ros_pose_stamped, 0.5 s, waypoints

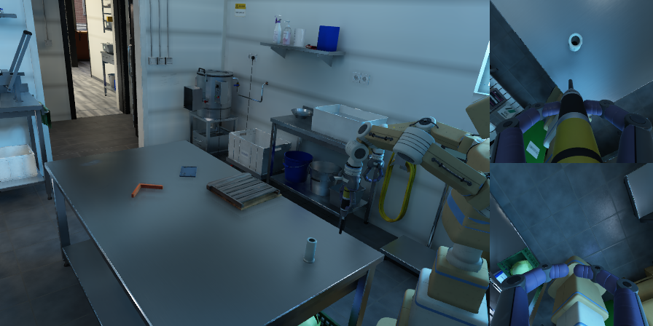R 468 -472 91, 0 -1 -100, -80 -60 0, 5, tips 0 -12 130, 0 10 130. L 458 247 251, 0 0 -100, 57 -82 0, 25, tips 0 22 130, 0 -20 131. Base. Camera 236 1522 894, 43 -82 -37, -87 -49 7
right_pose: {position: {x: 0.4678, y: -0.4723, z: 0.0909}, orientation: {x: 0.895, y: -0.447, z: 0.003, w: 0.002}}
right_gripper: {position: 0.0055}
right_thumb: {thumb_x: 0.0000, thumb_y: -0.0116, thumb_z: 0.1299}
right_index: {index_x: 0.0000, index_y: 0.0105, index_z: 0.1303}
left_pose: {position: {x: 0.4581, y: 0.2466, z: 0.2507}, orientation: {x: -0.954, y: -0.300, z: -0.002, w: 0.001}}
left_gripper: {position: 0.0253}
left_thumb: {thumb_x: 0.0000, thumb_y: 0.0222, thumb_z: 0.1303}
left_index: {index_x: 0.0000, index_y: -0.0197, index_z: 0.1306}
base: {forward: 0.0000, left: 0.0000, turn_left: 0.000}

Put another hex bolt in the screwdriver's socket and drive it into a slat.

right_pose: {position: {x: 0.4684, y: -0.4720, z: 0.0907}, orientation: {x: 0.895, y: -0.447, z: 0.004, w: 0.002}}
right_gripper: {position: 0.0057}
right_thumb: {thumb_x: 0.0000, thumb_y: -0.0115, thumb_z: 0.1300}
right_index: {index_x: 0.0000, index_y: 0.0104, index_z: 0.1304}
left_pose: {position: {x: 0.4585, y: 0.2469, z: 0.2512}, orientation: {x: -0.954, y: -0.300, z: -0.002, w: 0.002}}
left_gripper: {position: 0.0105}
left_thumb: {thumb_x: 0.0000, thumb_y: 0.0031, thumb_z: 0.1209}
left_index: {index_x: 0.0000, index_y: 0.0112, index_z: 0.1048}
base: {forward: 0.0203, left: -0.1202, turn_left: 0.198}
